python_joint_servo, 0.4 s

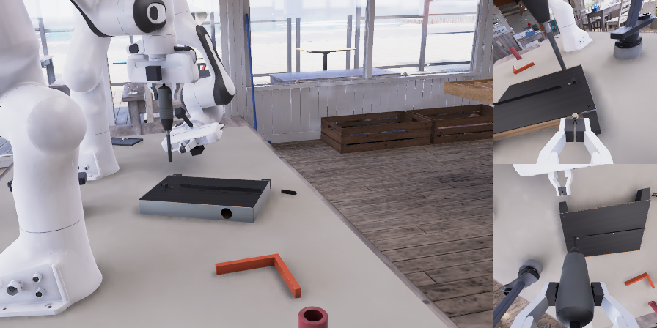R joints 31 -13 28 137 7 54 -1, 298 42 294, 1 1 -100, 82 -57 0, 38. L joints 0 21 6 146 63 78 -2, 346 159 107, -47 -85 -26, -81 53 -26, 2. Camera 260 -1189 486, 19 93 -31, 98 -21 -4
right.servo_j([0.535, -0.225, 0.490, 2.397, 0.125, 0.936, -0.020])
right.gripper.move(0.038)
left.servo_j([-0.004, 0.365, 0.103, 2.552, 1.102, 1.369, -0.042])
left.gripper.move(0.002)

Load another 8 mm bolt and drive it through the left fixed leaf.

right.servo_j([0.524, -0.140, 0.530, 2.187, 0.077, 1.047, 0.133])
right.gripper.move(0.000)
left.servo_j([0.070, 0.426, 0.151, 2.562, 1.229, 1.451, 0.166])
left.gripper.move(0.004)
